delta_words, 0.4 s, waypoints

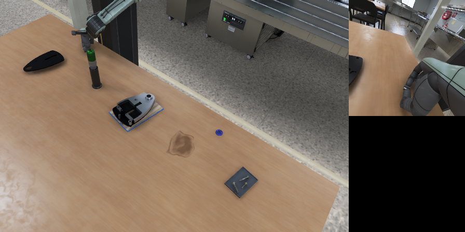R -420 999 1265, -21 98 -7, -34 0 94, 0, tips 22 42 128, 24 70 130, 8 53 78, -13 51 69. Base. Camera 998, 6 77 63, 100 -7 0

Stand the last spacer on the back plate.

R up 11 away 1 tipaway 7 ccw 8 tipright 3 open 1t501503500i501497499m500500500r500499500
